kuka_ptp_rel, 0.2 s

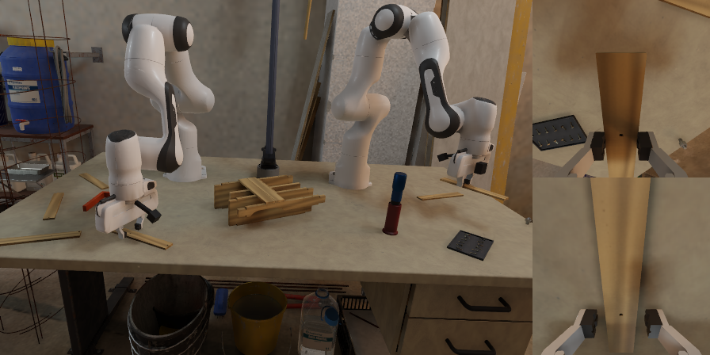R joints -3 31 -1 131 2 19 -71, 577 -404 19, 0 0 -100, 91 -43 0, 46. L joints -22 2 -26 152 2 25 -16, 344 677 130, 0 1 -100, -55 83 1, 30. Camera 1473 -35 515, -94 2 -33, 0 100 5

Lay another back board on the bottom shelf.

R: PTP_REL {A1 -0.06, A2 0.27, A3 0.02, A4 -0.03, A5 0.00, A6 -0.23, A7 -0.03}
L: PTP_REL {A1 1.39, A2 -7.51, A3 1.22, A4 0.16, A5 -5.91, A6 6.91, A7 -3.23}
L: GRIP(0.0)
